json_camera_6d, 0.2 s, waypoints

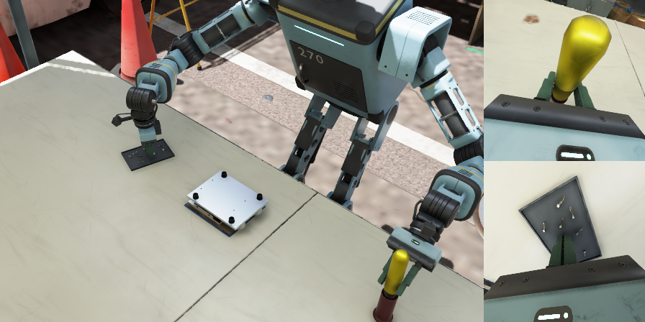R -297 -27 1707, 0 74 67, -28 -64 71, 2. L 335 277 1189, -57 81 -15, -75 -44 50, 35. Base. Camera 1136, 0 -74 -67
{"right": {"position": [-0.297, -0.027, 1.707], "rotation": [-0.959, 0.191, -0.211, -0.284, -0.642, 0.713], "gripper": 0.002}, "left": {"position": [0.335, 0.277, 1.189], "rotation": [-0.341, -0.400, -0.850, -0.746, -0.435, 0.504], "gripper": 0.035}, "base": [0.000, 0.000, 0.000]}

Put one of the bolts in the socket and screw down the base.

{"right": {"position": [-0.297, -0.027, 1.708], "rotation": [-0.959, 0.190, -0.212, -0.285, -0.641, 0.713], "gripper": 0.000}, "left": {"position": [0.335, 0.277, 1.190], "rotation": [-0.341, -0.397, -0.852, -0.745, -0.438, 0.502], "gripper": 0.025}, "base": [0.000, 0.000, 0.000]}
